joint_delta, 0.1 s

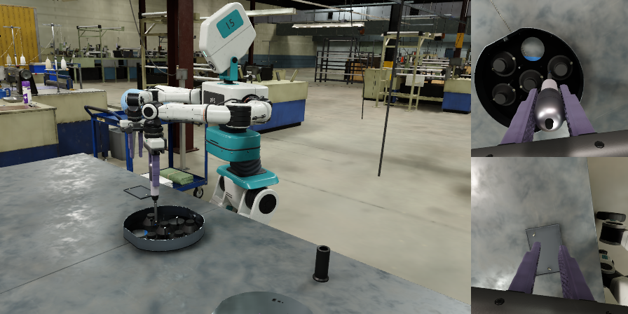R joints 86 44 -84 105 -92 94 -26, 452 -189 928, 0 0 -100, -100 5 0, 30. L joints 96 45 -95 89 -85 90 38, 513 254 945, 1 0 -100, -10 -100 0, 36. Torso joints 356. Base. Camera 932 1531 1409, -49 -83 -27, -86 50 3

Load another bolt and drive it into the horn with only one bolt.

R500501500501500500500500 L491503499501495490498465 B500500500
